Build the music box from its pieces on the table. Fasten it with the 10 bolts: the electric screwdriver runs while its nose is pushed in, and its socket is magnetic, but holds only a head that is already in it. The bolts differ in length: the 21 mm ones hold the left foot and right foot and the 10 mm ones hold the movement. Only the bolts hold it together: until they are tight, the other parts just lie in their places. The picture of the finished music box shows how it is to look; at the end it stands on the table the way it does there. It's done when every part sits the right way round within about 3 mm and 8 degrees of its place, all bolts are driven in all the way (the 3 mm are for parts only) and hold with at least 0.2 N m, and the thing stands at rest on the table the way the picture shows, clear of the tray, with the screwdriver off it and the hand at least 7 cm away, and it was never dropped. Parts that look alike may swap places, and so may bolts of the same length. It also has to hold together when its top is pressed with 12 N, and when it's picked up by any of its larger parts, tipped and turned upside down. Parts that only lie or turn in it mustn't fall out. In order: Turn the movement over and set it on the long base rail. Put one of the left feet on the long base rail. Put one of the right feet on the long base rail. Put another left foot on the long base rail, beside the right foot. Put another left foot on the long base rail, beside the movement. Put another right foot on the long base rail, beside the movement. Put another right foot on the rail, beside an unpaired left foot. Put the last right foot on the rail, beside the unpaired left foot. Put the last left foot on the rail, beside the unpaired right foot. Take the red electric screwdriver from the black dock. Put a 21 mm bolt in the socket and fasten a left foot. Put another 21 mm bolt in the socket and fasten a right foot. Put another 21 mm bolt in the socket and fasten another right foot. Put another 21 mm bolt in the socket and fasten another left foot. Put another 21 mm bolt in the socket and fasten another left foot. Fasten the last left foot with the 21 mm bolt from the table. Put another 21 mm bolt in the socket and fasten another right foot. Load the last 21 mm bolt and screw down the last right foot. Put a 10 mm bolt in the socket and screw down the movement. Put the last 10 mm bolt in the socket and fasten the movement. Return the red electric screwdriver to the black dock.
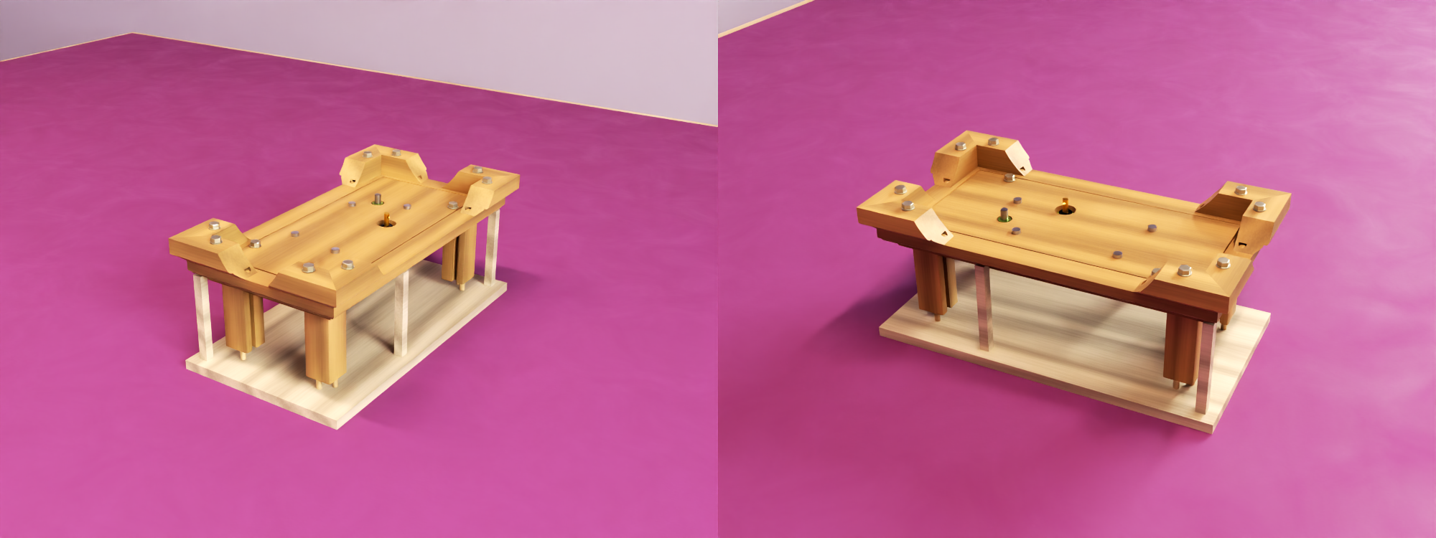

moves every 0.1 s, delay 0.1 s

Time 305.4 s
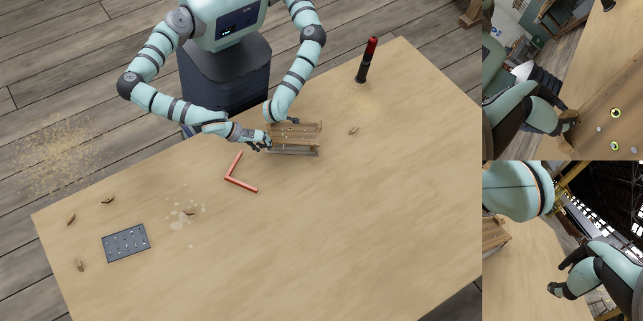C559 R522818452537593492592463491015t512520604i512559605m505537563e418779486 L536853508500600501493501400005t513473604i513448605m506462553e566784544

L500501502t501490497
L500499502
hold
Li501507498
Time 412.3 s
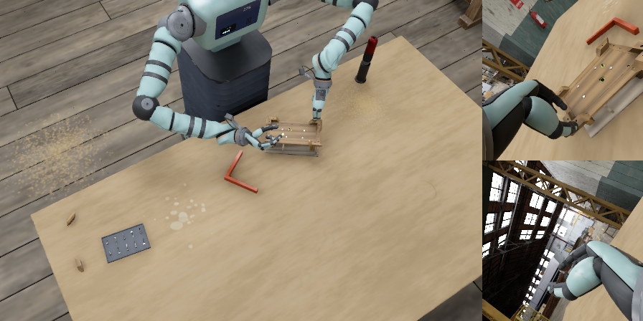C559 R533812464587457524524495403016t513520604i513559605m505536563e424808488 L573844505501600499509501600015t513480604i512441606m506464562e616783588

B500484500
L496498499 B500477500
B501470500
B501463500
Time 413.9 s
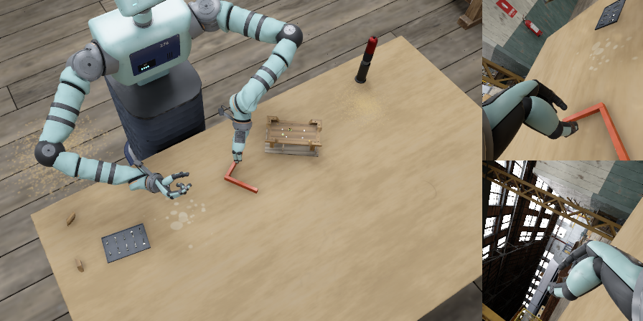C559 R459812417587457524524495403016t513520604i513559605m505536563e353808443 L499844458501600499509501600015t513480604i512441606m506464562e546783543

B501435501
B501437501
B501442500
B500447500
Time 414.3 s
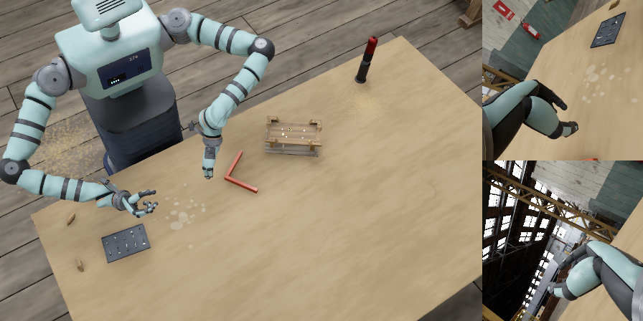C559 R436812402587457524524495403016t513520604i513559605m505536563e329808427 L475844442501600499509501600015t513480604i512441606m506464562e521783527

B500452500
B501457500
B501464500
B500471500
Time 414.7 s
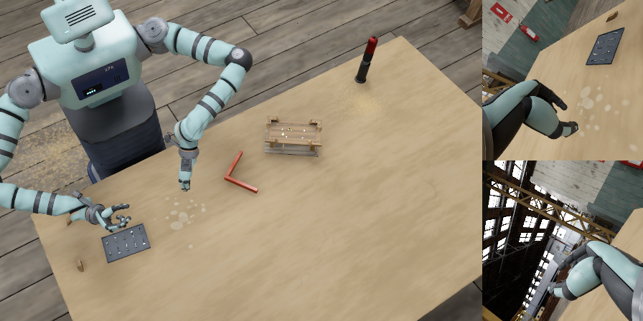C559 R418812391587457524524495403016t513520604i513559605m505536563e311808415 L458844431501600499509501600015t513480604i512441606m506464562e503783516

B500478500
B500485500
B500492500
hold
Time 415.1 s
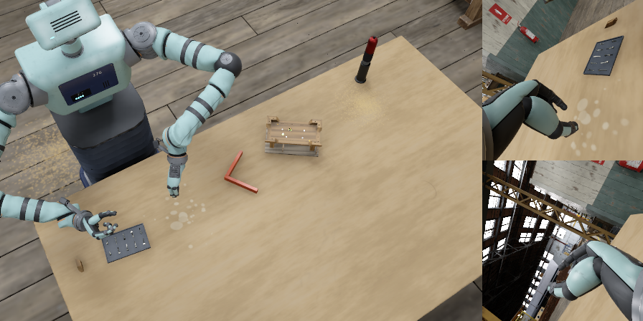C559 R411812386587457524524495403016t513520604i513559605m505536563e302808410 L450844427501600499509501600015t513480604i512441606m506464562e494783510

hold
hold
hold
hold
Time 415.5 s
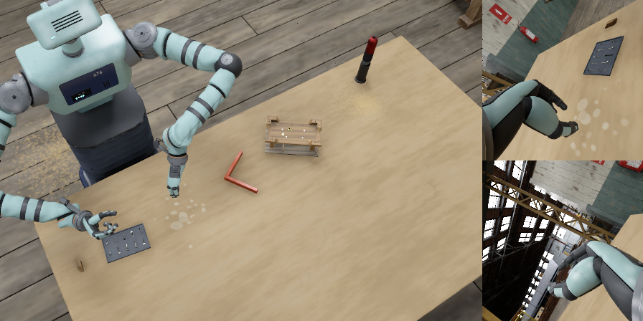C559 R411812386587457524524495403016t513520604i513559605m505536563e302808409 L451844427501600499509501600015t513480604i512441606m506464562e493783510

hold
R500498501
hold
hold
hold
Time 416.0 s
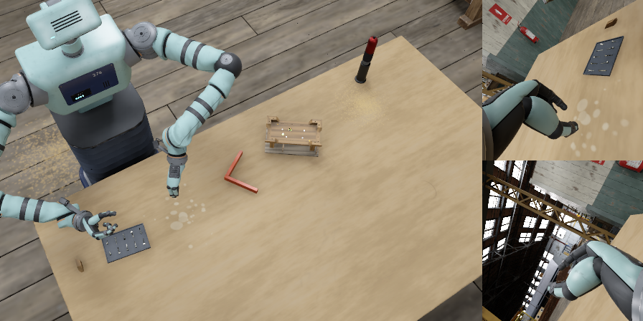C559 R411812386587457524524495403016t513520604i513559605m505536563e302808409 L450844427501600499509501600015t513480604i512441606m506464562e494783510

hold
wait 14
R496502500497498501500
R492507497493496503500
R488510495490494505500
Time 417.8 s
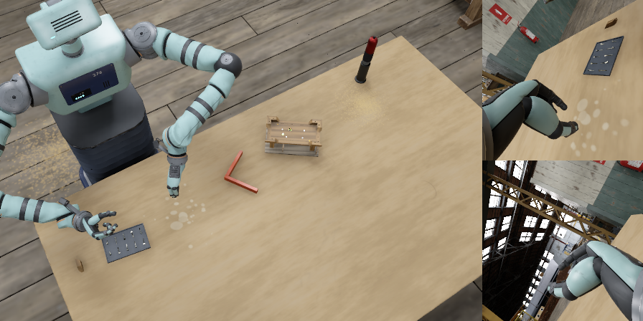C559 R410813386587458526525493404016t513520604i513559605m505536563e301808409 L450844427501600499509501600015t513480604i512441606m506464562e494783510

R486511494487492506500
R486511494486491507500
R487509494486491507500
R487508494486491507500
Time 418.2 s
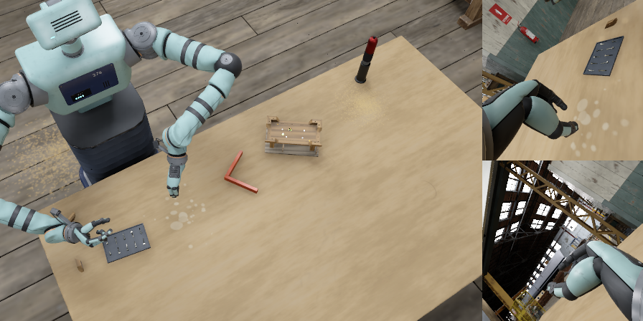C559 R405819384586472542537479410016t513520604i513559605m505536563e299804409 L450844427501600499509501600015t513480604i512441606m506464562e494783510

R487508495486491507500t500499500i500501500
R487508495486491507500
R487508495486490508500
R488508496486490508500
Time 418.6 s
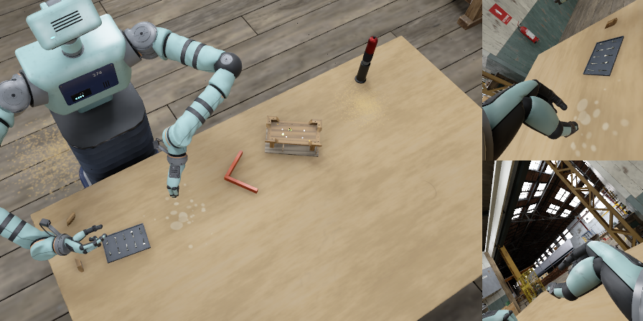C559 R399824381581491557552466422017t513519604i513560605m505536563e300800408 L450844427501600499509501600015t513480604i512441606m506464562e494783510

R489507497486491507500
R489507497486491507500
R489506497485491507500
R490506497485491507500
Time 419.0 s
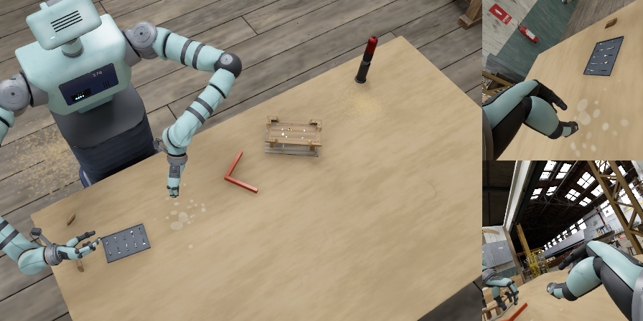C559 R393829379572514568566458438017t513519604i513560605m505536563e302797406 L450844427501600499509501600015t513480604i512441606m506464562e494783510

R490506497486491507500
R491506497486491506500
R491506497486491507500
R491506497486491507500
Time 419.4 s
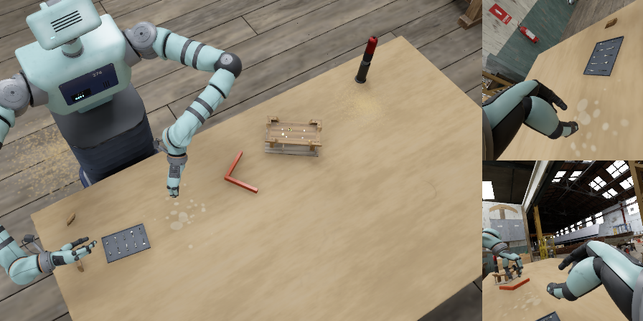C559 R388834377560536572578454458017t513519604i513560605m505536563e306795405 L450844427501600499509501600015t513480604i512441606m506464562e494783510

R491506498486491507500t500499500i500501500
R492506499486491507500
R492507499486491507500
R492507499486491507500
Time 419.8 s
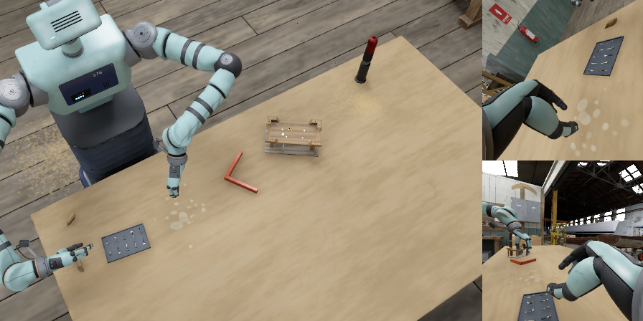C559 R383838375545557569587456479018t512518604i513561605m505536563e310792404 L450844427501600499509501600015t513480604i512441606m506464562e494783510

R493507500486491507500
R493508500486491507500
R493508499485491507500
R493507499485491507500
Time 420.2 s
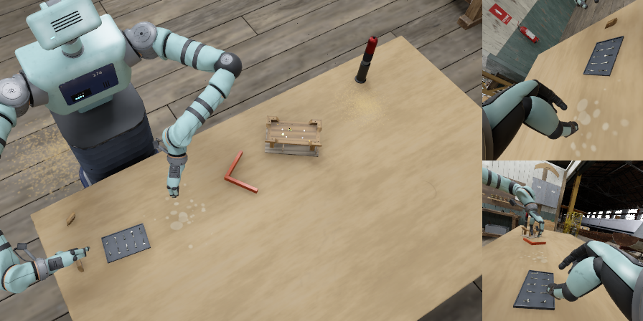C559 R380843374529574560593463500018t512518604i512561605m505536563e313790403 L450844427501600499509501600015t513480604i512441606m506464562e494783510

R493508500486491507500
R493509500486491507500
R494509500486491507500
R495511501486491508500
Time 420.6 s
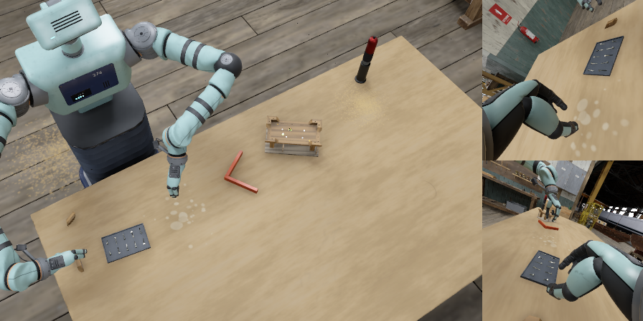C559 R376848372513588545595475520018t512518604i512561605m505536563e314786403 L450844427501600499509501600015t513480604i512441606m506464562e494783510

R496513502486491508500
R497513502486491507500
R498513501486491506500e508493499
R499514502489493505500
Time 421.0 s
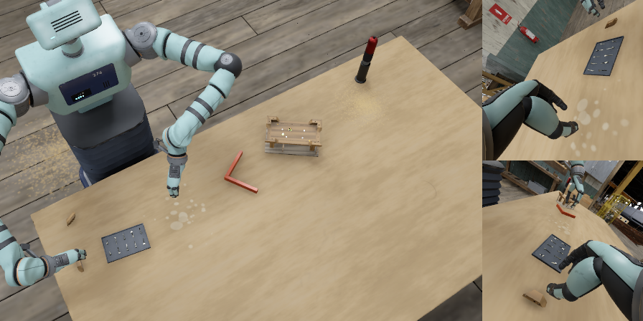C559 R373854372498596526593492537018t512518604i513561605m505536563e315783403 L450844427501600499509501600015t513480604i512441606m506464562e494783510

R500514503494496503500
R500509502
R500503502499500501500
R500499502
